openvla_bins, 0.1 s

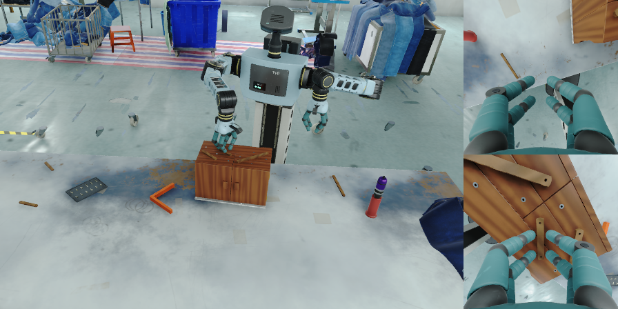R -31 -33 1566, -4 83 56, -70 37 -61, 15, tips 19 -15 131, 19 16 131, -19 16 131, -19 -16 131. L 350 -117 1585, -5 83 56, -93 -24 27, 17, tips 18 17 131, 19 -17 131, -19 -16 131, -19 17 131. Base. Camera 1832, 5 -83 -56

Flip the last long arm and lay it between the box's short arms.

128 124 125 128 128 128 37 128 128 128 128 128 128 128 128 128 128 128 128 128 128 128 128 128 128 39 128 128 128 128 128 128 128 128 128 128 128 128 128 128 128
